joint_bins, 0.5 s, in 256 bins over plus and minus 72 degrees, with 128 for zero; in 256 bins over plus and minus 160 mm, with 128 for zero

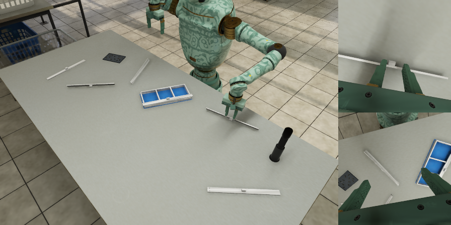R joints 135 34 -90 115 -97 116 -136, 395 -111 323, 0 0 -100, 0 100 0, 110. L joints 84 86 -85 97 114 -91 52, 426 526 55, 0 -1 -100, 25 -97 0, 34. Torso joints 230. Base. Camera 1288 967 965, -49 -53 -70, -73 68 -1

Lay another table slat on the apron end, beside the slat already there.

128 128 128 128 128 128 128 255 125 128 127 127 125 134 124 78 128 128 128 128
